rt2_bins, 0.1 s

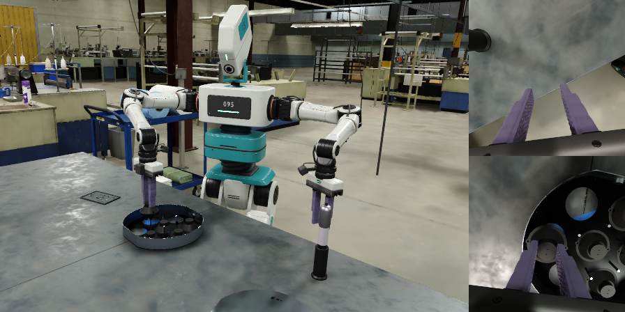R 538 -165 844, 0 0 -100, 42 91 0, 30. L 490 473 858, 1 1 -100, -67 -74 -1, 45. Base. Camera 1693 587 1409, -91 -32 -27, -34 94 3

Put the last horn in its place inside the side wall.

0 128 129 121 128 127 127 212 128 128 128 128 128 128 166 128 128 128
